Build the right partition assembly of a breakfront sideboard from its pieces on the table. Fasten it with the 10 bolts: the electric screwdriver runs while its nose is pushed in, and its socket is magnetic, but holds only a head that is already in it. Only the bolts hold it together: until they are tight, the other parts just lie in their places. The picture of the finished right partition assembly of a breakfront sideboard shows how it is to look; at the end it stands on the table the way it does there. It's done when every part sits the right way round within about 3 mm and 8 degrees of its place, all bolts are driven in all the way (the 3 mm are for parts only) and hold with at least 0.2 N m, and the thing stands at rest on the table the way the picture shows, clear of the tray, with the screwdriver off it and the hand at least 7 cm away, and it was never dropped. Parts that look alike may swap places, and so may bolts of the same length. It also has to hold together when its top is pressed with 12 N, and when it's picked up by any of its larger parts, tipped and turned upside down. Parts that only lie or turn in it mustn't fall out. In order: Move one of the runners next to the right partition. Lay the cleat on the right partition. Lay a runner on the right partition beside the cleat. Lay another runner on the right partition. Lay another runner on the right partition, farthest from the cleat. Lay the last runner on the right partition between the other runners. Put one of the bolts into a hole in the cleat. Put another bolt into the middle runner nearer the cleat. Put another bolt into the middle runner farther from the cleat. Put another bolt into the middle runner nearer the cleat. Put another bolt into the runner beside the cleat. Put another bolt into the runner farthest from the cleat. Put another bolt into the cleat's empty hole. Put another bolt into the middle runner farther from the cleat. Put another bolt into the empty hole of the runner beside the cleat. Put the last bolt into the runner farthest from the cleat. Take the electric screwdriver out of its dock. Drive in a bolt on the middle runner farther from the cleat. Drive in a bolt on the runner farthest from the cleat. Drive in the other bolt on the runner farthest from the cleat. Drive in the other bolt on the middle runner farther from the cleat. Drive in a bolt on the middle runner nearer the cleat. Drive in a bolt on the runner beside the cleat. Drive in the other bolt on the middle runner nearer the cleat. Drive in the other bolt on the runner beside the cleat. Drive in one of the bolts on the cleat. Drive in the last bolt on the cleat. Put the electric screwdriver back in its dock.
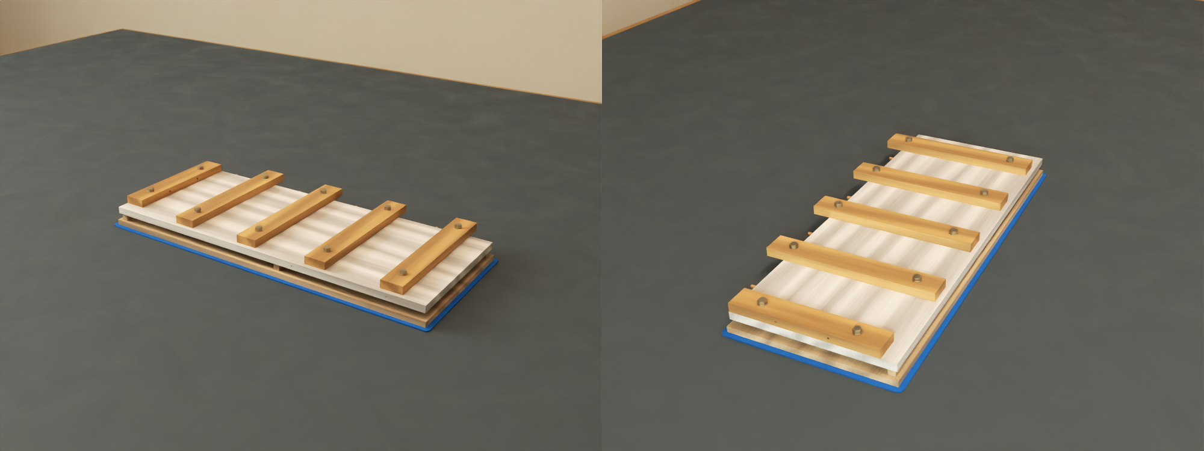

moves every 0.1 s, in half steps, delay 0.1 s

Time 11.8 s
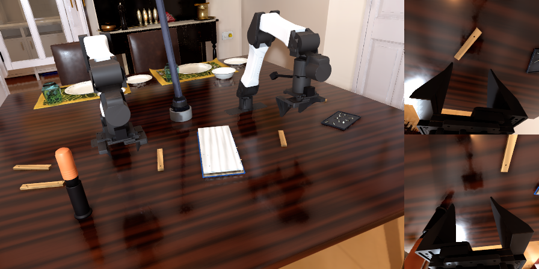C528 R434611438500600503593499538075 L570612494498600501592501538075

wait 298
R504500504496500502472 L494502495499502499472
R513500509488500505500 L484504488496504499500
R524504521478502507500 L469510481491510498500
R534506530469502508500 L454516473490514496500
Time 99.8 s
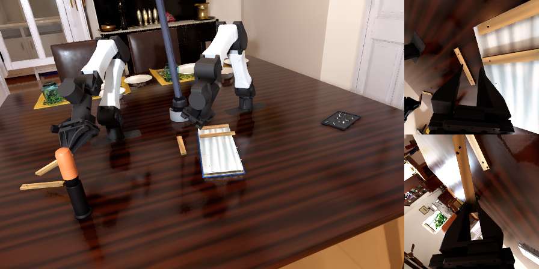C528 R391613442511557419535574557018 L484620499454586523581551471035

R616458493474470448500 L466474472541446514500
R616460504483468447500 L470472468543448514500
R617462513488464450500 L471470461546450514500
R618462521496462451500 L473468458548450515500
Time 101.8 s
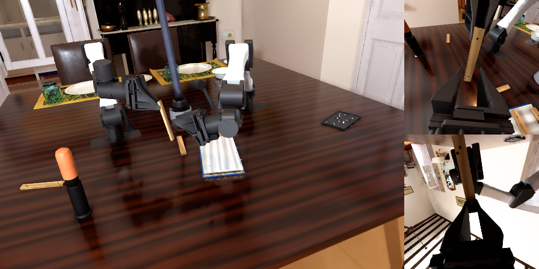C528 R461587469598506481519512598018 L469597465405526517520509598035

hold
L496480504
hold
hold
hold
hold
hold
hold
hold
hold
hold
hold
R504484501
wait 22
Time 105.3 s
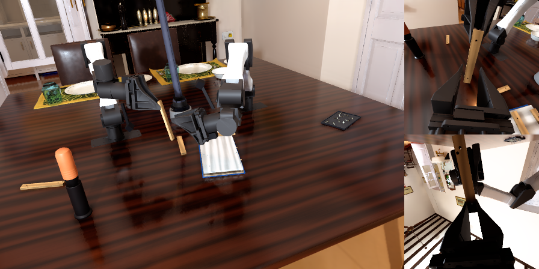C528 R461587469598506481518512598018 L469596465405526517520510598035

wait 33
L493482505
L485486505
L481488507
L479488508499502504500
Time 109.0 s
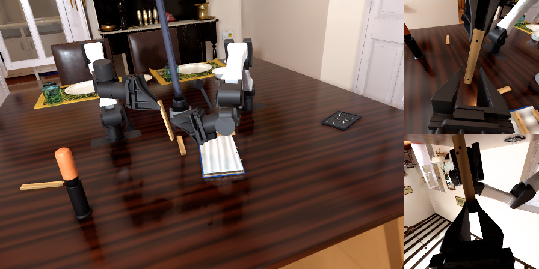C528 R461587469598506481518512598018 L467597466405525517520510597035

L482486508
L483486507
L483486507
L482486508
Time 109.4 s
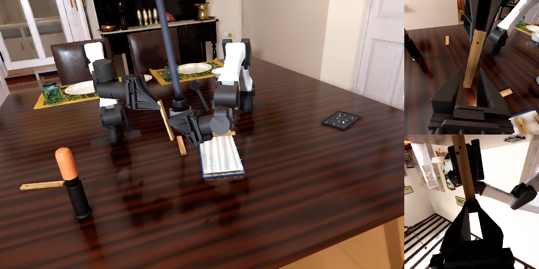C528 R461587469598506481518512598018 L464598466405525517520510598035

L485484508
L492484506499502501500
hold
L496482504497502503500
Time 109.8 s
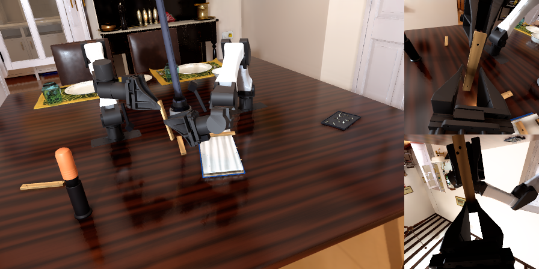C528 R461587469598506481518512598018 L463598466405524518520508598035

L496482504495502503465
hold
hold
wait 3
R503486500497498497500
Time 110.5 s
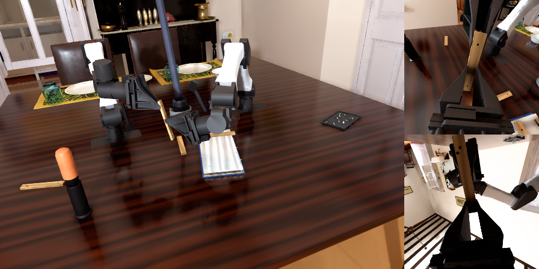C528 R461587469598506481518512598018 L463598466405524518520509598018

hold
R504486501
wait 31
R503486500497498497518
hold
hold
hold
